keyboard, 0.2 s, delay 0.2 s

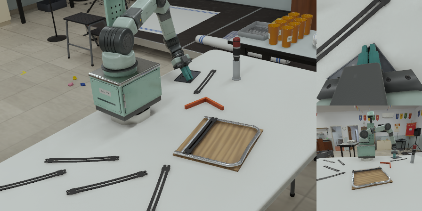R 90 984 2119, 37 76 -53, -82 0 -57, 6. Camera 1006, -4 47 88, 100 8 0

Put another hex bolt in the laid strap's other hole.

> d10 r13 s12 k2 q2 j4 x3
